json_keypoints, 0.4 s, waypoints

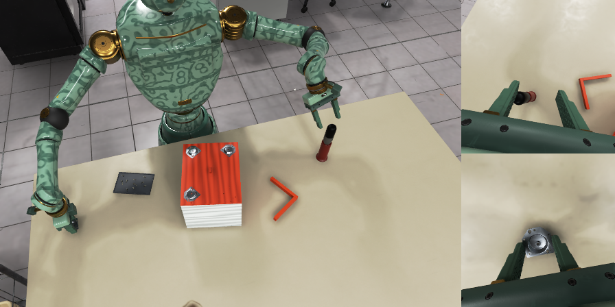R 535 -520 28, 0 0 -100, -100 -7 0, 45. L 548 443 293, 46 26 -85, 17 -96 -21, 62. Base. Camera 1218 -97 1219, -56 15 -82, 29 96 -2
{"right": {"points": [535.2, -519.7, 147.6, 568.0, -517.7, 27.7, 502.8, -522.3, 27.6]}, "left": {"points": [493.7, 411.2, 395.2, 555.4, 403.0, 284.6, 541.6, 482.3, 301.7]}, "base": [0.0, 0.0, 0.000]}

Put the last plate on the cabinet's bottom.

{"right": {"points": [514.4, -489.4, 197.9, 552.8, -466.2, 83.2, 497.4, -466.3, 78.1]}, "left": {"points": [496.0, 364.5, 406.7, 546.6, 338.7, 293.2, 539.9, 420.3, 301.5]}, "base": [0.0, -0.1, 0.001]}
